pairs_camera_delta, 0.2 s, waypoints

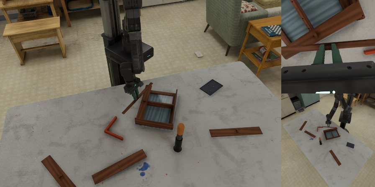R -27 20 1450, 22 72 66, -60 63 -49, 17. Base. Camera 1172, -3 -70 -71

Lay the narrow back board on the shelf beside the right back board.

position x=+47 y=+0 z=+4 rotation rx=-3.1 ry=-10.7 rz=-10.4 grip=-17 | base forward=+0 left=+0 turn_left=+0.0
